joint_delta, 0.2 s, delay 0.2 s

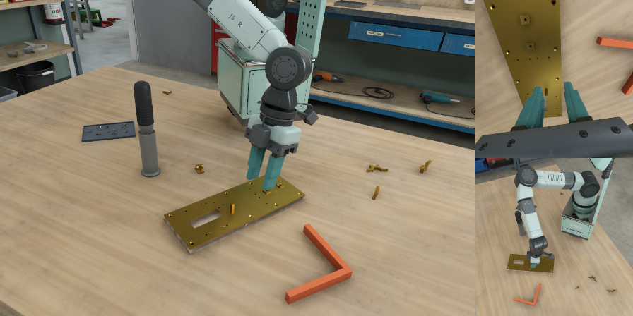R joints -33 69 60 109 -91 60 115, 160 431 98, 19 9 -98, -41 91 0, 35. Camera 401 960 506, -28 -80 -53, -95 31 4

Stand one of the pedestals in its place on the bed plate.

R344463467645303586727500
